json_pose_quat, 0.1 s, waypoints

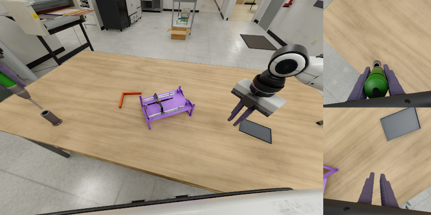R 380 -330 149, 0 0 -100, -90 -43 0, 16. L 554 548 257, 18 11 -98, 52 -85 0, 36. Base. Head -5 50. Camera 147 -6 541, 64 -6 -76, -9 -100 0
{"right": {"position": [0.380, -0.330, 0.149], "rotation": [0.001, -0.846, 0.533, -0.001], "gripper": 0.016}, "left": {"position": [0.554, 0.548, 0.257], "rotation": [0.028, -0.957, -0.271, -0.102], "gripper": 0.036}, "base": [0.000, 0.000, 0.000], "head": [-0.088, 0.867]}

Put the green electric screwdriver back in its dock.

{"left": {"position": [0.552, 0.556, 0.247], "rotation": [0.029, -0.956, -0.275, -0.102], "gripper": 0.000}, "head": [-0.081, 0.867]}
